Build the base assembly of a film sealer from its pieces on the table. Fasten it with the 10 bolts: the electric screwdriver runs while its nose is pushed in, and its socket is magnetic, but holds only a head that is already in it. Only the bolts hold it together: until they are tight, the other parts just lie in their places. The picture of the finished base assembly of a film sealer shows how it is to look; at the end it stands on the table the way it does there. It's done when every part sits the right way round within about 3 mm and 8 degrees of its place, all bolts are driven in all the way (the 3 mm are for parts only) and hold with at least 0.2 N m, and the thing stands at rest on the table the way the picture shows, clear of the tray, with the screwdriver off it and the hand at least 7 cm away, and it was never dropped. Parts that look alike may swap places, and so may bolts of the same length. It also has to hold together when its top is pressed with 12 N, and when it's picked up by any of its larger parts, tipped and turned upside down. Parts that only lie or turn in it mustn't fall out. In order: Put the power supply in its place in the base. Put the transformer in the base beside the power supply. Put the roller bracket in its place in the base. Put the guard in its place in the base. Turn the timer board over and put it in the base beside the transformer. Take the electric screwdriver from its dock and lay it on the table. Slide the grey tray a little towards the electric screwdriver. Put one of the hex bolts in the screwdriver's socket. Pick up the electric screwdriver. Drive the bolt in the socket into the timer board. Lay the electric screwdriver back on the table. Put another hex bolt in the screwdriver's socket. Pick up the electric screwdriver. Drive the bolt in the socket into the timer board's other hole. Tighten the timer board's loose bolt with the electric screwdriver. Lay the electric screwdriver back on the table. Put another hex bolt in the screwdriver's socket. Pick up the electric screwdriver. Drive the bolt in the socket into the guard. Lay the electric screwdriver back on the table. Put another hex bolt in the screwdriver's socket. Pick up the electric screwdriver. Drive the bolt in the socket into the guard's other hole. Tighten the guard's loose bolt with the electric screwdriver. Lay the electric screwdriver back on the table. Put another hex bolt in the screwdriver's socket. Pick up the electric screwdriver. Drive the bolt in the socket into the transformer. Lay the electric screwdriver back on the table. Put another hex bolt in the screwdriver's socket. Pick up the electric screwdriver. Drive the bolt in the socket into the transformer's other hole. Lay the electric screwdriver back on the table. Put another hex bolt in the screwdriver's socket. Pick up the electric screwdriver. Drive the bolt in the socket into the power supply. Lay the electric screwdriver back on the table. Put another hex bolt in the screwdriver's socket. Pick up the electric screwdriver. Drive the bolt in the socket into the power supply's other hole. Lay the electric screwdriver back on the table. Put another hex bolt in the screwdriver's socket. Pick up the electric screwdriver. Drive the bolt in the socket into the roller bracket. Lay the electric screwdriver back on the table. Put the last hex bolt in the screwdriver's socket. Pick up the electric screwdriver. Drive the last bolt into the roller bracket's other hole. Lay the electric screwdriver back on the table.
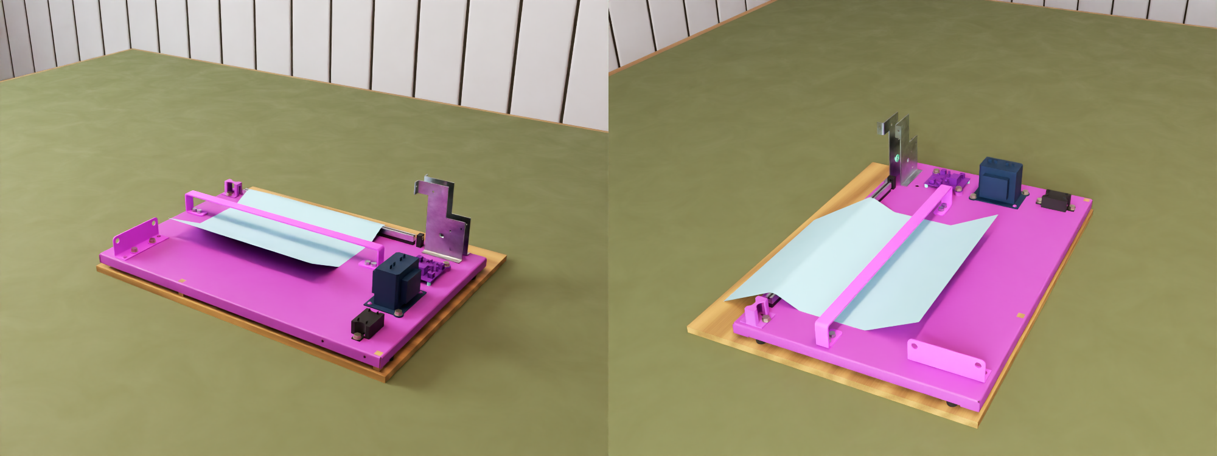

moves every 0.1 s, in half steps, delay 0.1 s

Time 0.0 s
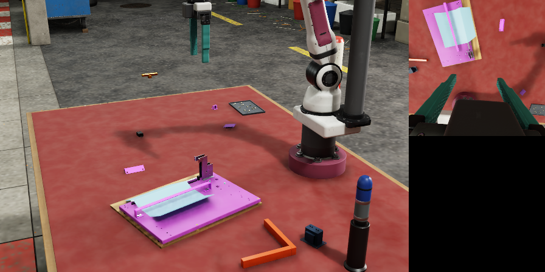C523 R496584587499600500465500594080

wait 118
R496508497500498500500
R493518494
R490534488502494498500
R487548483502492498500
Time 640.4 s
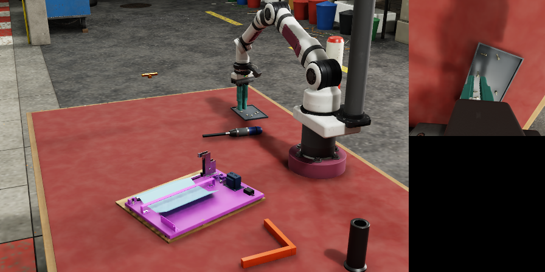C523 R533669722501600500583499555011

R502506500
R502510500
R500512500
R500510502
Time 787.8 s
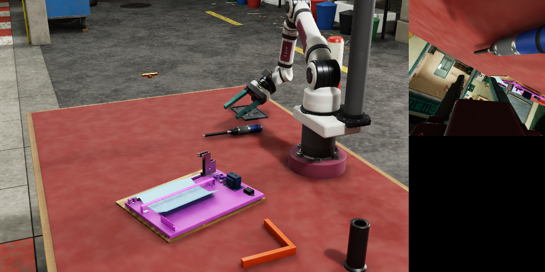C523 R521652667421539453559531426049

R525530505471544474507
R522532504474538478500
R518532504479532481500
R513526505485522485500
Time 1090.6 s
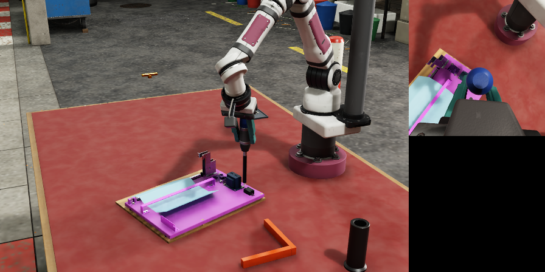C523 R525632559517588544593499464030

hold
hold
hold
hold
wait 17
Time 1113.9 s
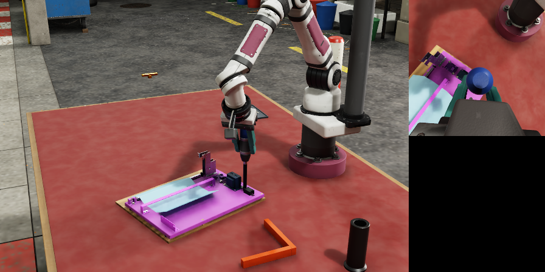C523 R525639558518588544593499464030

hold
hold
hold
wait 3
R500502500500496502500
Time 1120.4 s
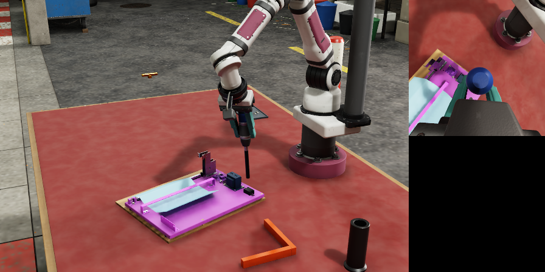C523 R525629565528589537593485466030

R500498571471516463500
R496506577465520464500
R494510578457522469500
R491512576454524476500
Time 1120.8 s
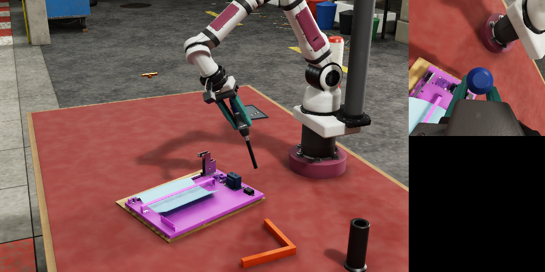C523 R525629581553585507580453462030

R492514570452526484500
R495516566451528492500
R495518566451530500500
R494518568453532509500
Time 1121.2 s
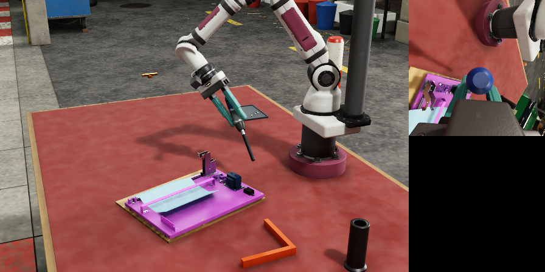C523 R523633595555575464569435468030

R494522568456534515500
R494526568459536520500
R494526570464538525500
R496524569471540531500
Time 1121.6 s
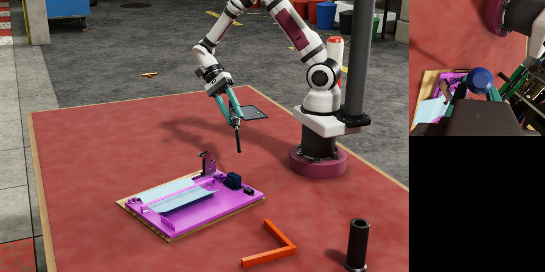C523 R521638610530565430570435471030

R498526567477542534500
R500528567483542535500
R500530569488544536500
R500532569494546538500
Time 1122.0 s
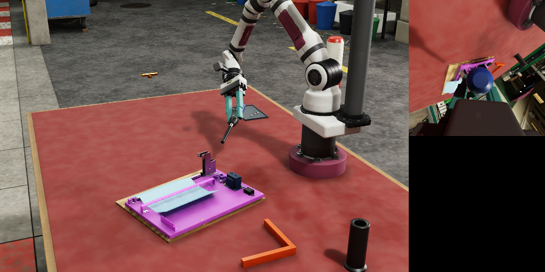C523 R521643625489556418574449456030

R502532568501548537500
R506534569507550536500
R509538573512550533500
R510542580517550528500
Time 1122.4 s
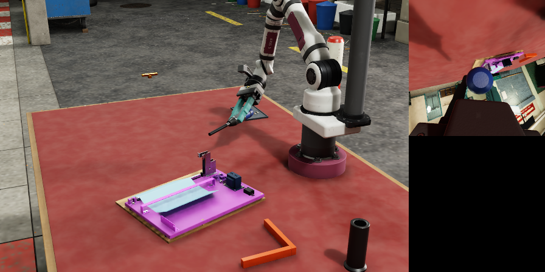C523 R522650640447549431565470430029

R509544584522552523500
R510544582525550519500
R509542577523544515500
R505540566518538510500
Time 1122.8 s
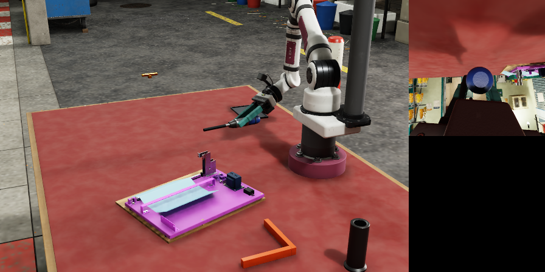C523 R524659657420546462539491408030

R504540552515530505500
R503540535512520502500
R502536519506510501500
R500528508502504500500
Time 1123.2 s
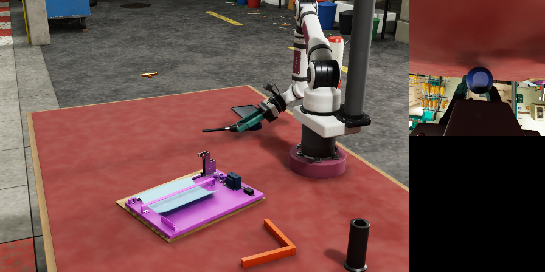C523 R525667666414546478525500403030

R502518502
R502510502
R500506500
R500504498
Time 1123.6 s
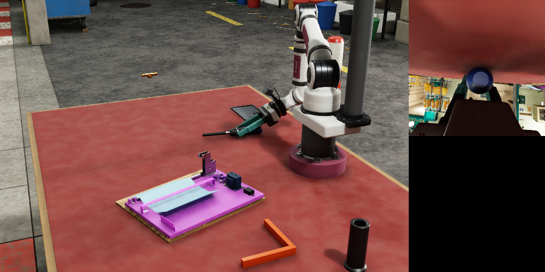C523 R525670666414547479524500403030

hold
R500502498500500502500
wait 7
R500504498500500502515
R500504498500500502504
hold
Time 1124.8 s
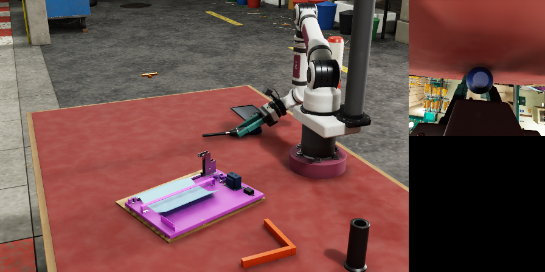C523 R525670666414547479524501403040

hold
hold
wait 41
R500498500500500500509
R500496500
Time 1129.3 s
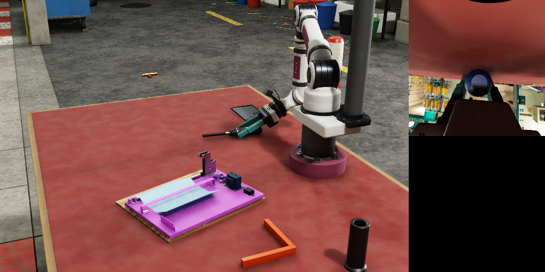C523 R525670666414546479524501403034

R500492502
R500486502
R498478500
R498468500
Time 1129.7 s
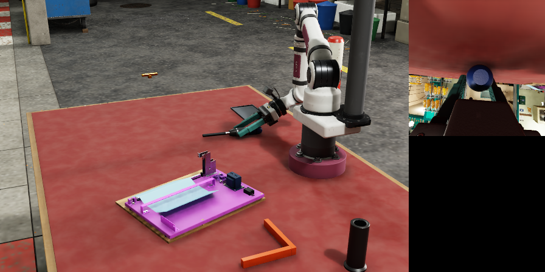C523 R525667666414546479524501403043

R498458500502498500497
R500454500506492501507
R501458504512484500515
R503466513522476502503
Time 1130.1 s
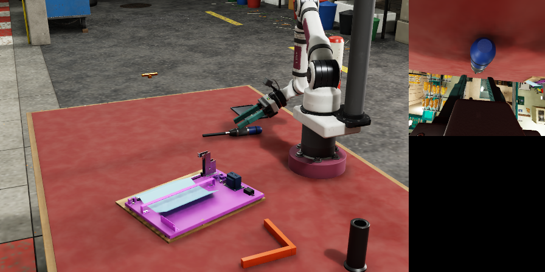C523 R525658666415548477529506404046

R505472517528468504500
R506480520534462503500
R505486524540456504490
R505492526542454507500
